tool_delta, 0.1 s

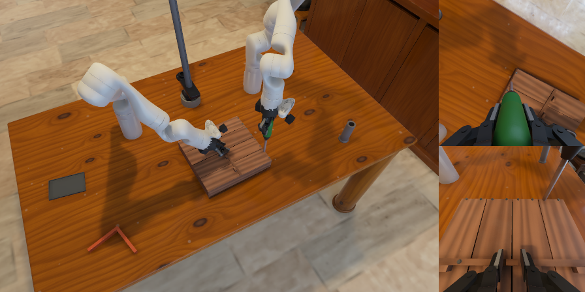R 22 1116 786, 55 77 32, 50 0 -87, 28. L 194 977 785, 3 100 0, -54 2 -84, 36. Camera 1966, 0 82 58, 100 -1 0

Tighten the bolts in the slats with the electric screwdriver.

L500499498499499501464
